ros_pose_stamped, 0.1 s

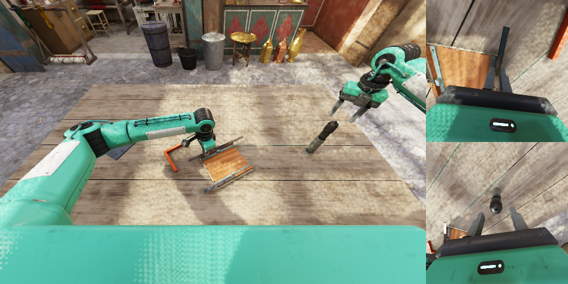R 562 -502 246, 0 0 -100, -50 -86 0, 60. L 525 34 49, 0 1 -100, 88 48 1, 12. Base. Head 0 52. Camera 130 -2 638, 61 0 -79, 0 -100 0
right_pose: {position: {x: 0.5620, y: -0.5021, z: 0.2459}, orientation: {x: -0.965, y: 0.261, z: 0.001, w: 0.001}}
right_gripper: {position: 0.0596}
left_pose: {position: {x: 0.5246, y: 0.0344, z: 0.0494}, orientation: {x: -0.509, y: -0.861, z: -0.005, w: 0.003}}
left_gripper: {position: 0.0115}
base: {forward: 0.0000, left: 0.0000, turn_left: 0.000}
head: {pan: 0.000, tilt: 0.908}

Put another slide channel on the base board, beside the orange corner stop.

left_pose: {position: {x: 0.5239, y: 0.0352, z: 0.0458}, orientation: {x: -0.510, y: -0.860, z: -0.005, w: 0.003}}
left_gripper: {position: 0.0002}
base: {forward: 0.0000, left: 0.0002, turn_left: 0.000}
head: {pan: 0.002, tilt: 0.908}
